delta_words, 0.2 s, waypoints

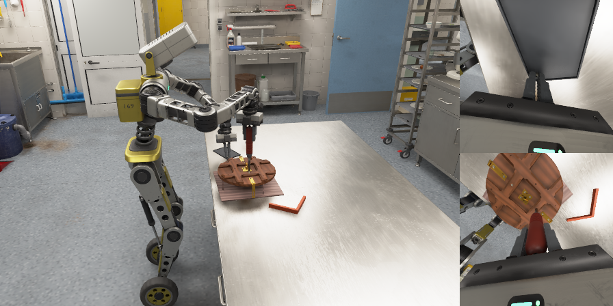R 79 658 1578, 0 100 0, 92 0 -40, 31. L -26 908 1930, 7 94 -33, 98 0 20, 6. Base. Camera 926, -1 42 91, 100 1 0

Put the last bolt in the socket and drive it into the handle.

R down 3 close 31 L left 1 down 1 tipaway 0 close 6 B500500500
